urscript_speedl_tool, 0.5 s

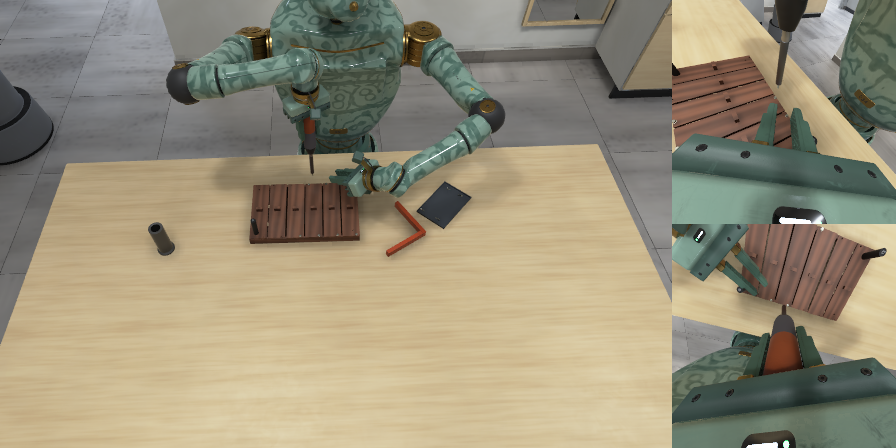R -84 940 961, 1 100 -1, -85 0 -52, 34. L -12 1081 928, -73 48 48, 58 5 82, 20. Base. Camera 1190, -1 82 58, 100 1 0

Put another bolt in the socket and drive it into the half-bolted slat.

speedl(in_tool([-0.080, 0.085, 0.062, 0.00, 0.00, 0.00]), a=5) # right
rq_move(255) # right
speedl(in_tool([-0.039, -0.048, 0.117, -0.39, -0.22, 0.16]), a=5) # left
rq_move(208) # left
set_base([0.000, 0.000, 0.000])
